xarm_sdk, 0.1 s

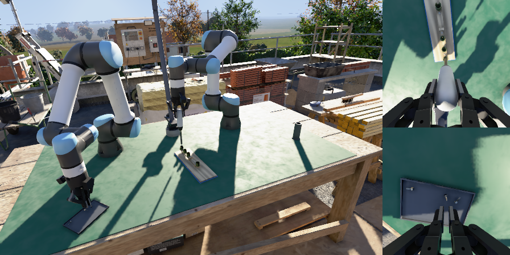R 539 -520 57, -1 0 -100, -81 58 1, 8. L 263 -20 250, 2 -2 -100, 0 -100 2, 31. Camera 1313 -317 676, -85 29 -43, 35 94 -5
right.set_servo_cartesian([538.6, -519.7, 56.6, 179.5, -0.1, -125.5])
right.set_gripper_position(80)
left.set_servo_cartesian([263.0, -20.1, 249.8, 179.0, -1.2, 0.0])
left.set_gripper_position(313)

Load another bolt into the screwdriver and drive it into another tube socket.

right.set_servo_cartesian([538.6, -520.2, 54.6, 179.5, -0.1, -125.5])
right.set_gripper_position(90)
left.set_servo_cartesian([262.5, -20.1, 247.8, 179.0, -1.2, 0.0])
left.set_gripper_position(217)
